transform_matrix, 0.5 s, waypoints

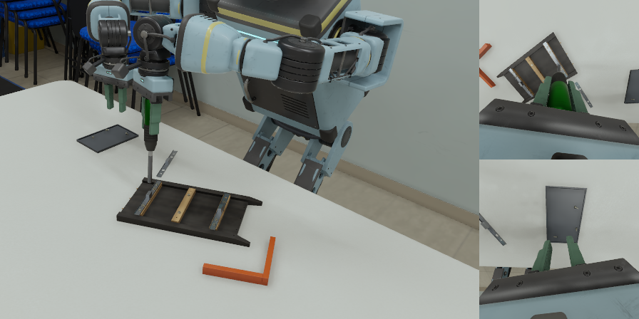R 423 -300 862, 0 0 -100, 27 -96 0, 30. L 556 -12 949, 13 7 -99, -32 -94 -11, 31. Base. Camera 1243 746 1461, -70 -51 -50, -62 78 8
right matrix: 0.962 0.274 -0.001 0.423 0.274 -0.962 0.001 -0.300 -0.001 -0.001 -1.000 0.862; gripper: 0.030
left matrix: 0.936 -0.325 0.133 0.556 -0.336 -0.940 0.068 -0.012 0.103 -0.108 -0.989 0.949; gripper: 0.031
base: 0.000 0.000 0.000

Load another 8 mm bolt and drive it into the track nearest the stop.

right matrix: 0.962 0.274 0.001 0.423 0.274 -0.962 0.001 -0.300 0.001 -0.001 -1.000 0.863; gripper: 0.029
left matrix: 0.943 -0.332 0.002 0.545 -0.332 -0.943 0.004 -0.019 0.000 -0.004 -1.000 0.942; gripper: 0.000
